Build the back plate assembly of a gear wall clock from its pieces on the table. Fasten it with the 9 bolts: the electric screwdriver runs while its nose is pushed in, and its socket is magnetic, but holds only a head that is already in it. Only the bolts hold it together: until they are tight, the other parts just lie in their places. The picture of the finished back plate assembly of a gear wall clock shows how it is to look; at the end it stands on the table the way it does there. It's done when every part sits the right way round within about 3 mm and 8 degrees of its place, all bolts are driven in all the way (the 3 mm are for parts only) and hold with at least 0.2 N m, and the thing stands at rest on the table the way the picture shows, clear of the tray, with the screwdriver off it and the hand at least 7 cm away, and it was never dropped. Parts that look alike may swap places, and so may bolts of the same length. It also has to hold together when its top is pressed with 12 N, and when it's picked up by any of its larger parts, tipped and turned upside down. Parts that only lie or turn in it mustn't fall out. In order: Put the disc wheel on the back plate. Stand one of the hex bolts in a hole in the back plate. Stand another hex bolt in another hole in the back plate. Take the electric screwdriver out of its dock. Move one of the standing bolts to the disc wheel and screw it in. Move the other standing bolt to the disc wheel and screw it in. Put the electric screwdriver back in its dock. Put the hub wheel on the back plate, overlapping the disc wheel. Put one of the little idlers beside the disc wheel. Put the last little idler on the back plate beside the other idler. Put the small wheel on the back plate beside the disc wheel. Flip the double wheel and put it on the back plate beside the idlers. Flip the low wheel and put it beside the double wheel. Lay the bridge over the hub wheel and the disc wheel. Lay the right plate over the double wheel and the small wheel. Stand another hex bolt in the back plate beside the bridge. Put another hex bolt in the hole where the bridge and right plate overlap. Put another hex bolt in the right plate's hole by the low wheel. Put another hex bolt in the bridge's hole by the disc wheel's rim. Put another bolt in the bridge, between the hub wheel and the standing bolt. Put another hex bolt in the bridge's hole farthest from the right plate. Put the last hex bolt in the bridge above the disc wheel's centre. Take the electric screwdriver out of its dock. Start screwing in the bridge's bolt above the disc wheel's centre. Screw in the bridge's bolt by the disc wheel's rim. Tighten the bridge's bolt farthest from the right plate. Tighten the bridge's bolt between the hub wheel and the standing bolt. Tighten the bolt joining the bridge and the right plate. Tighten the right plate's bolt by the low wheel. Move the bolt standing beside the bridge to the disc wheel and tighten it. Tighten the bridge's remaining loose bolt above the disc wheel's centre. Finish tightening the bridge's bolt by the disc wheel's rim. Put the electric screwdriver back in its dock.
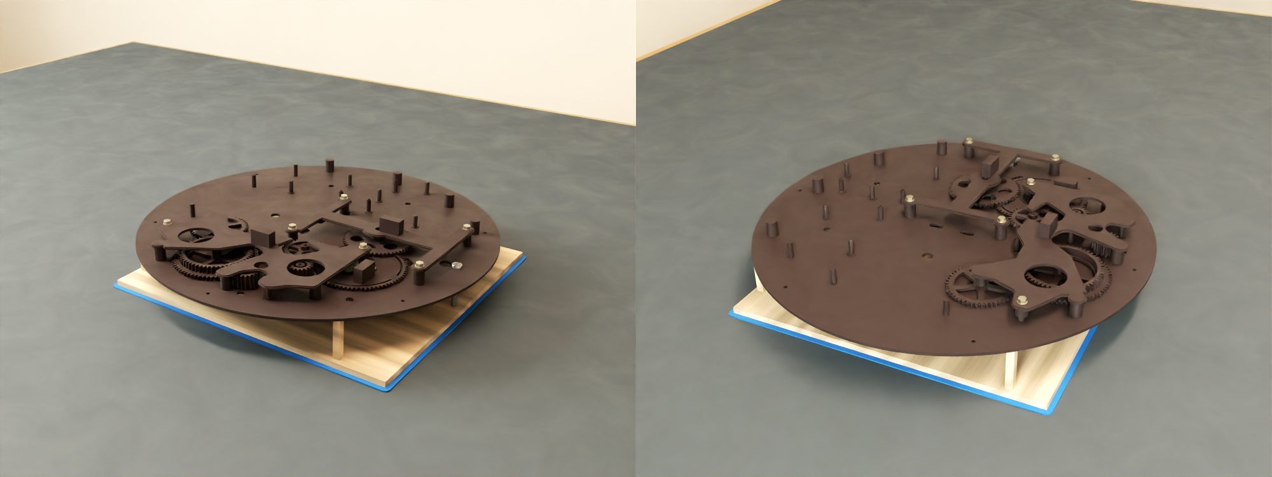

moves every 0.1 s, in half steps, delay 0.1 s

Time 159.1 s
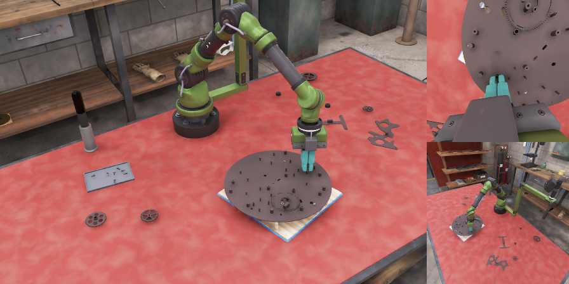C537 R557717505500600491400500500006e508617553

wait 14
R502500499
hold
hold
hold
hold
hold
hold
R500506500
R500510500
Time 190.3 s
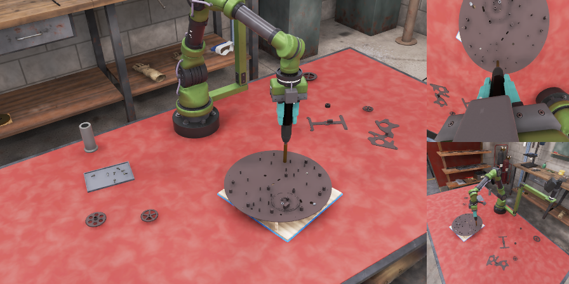C537 R542682516500600500400500492028e485603564

hold
hold
hold
hold
hold
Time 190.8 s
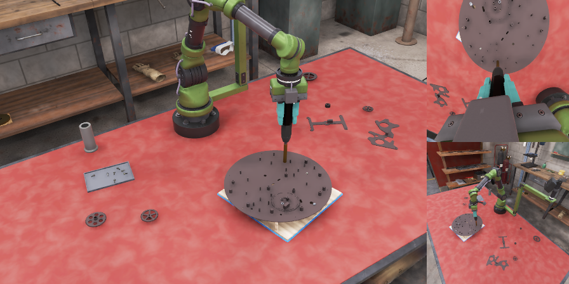C537 R542682516500600500400500492028e485603564

hold
R500500500
R498492501
R499474498
R500454496
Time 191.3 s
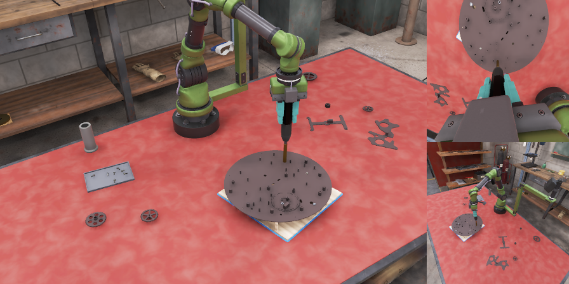C537 R542680516500600500400500492028e485603565

R498442482
R491440463
R488452439
R484468418
R482484403
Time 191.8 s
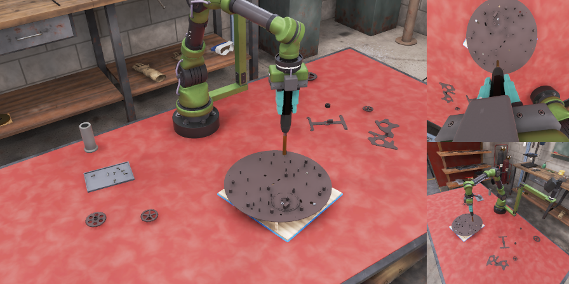C537 R539667503500600500400500492028e486605559

R485496396499500498500
R487510400
R488522409
R491534430
R496542453
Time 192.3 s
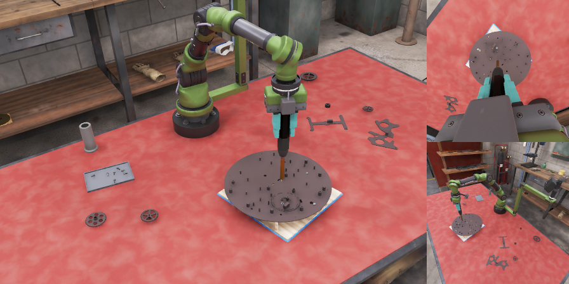C537 R536671478500600500400500492028e491616542

R498538475
R499526491
R502512499
R501502502
hold
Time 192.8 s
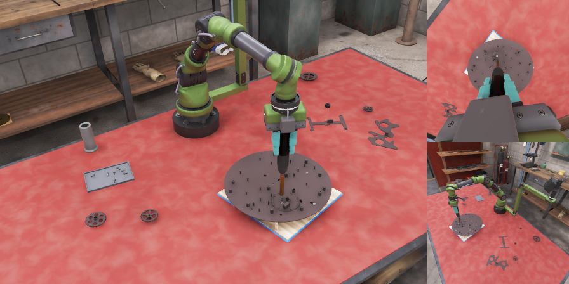C537 R535677475500600500400500492028e492618539

hold
R500498500
hold
hold
hold
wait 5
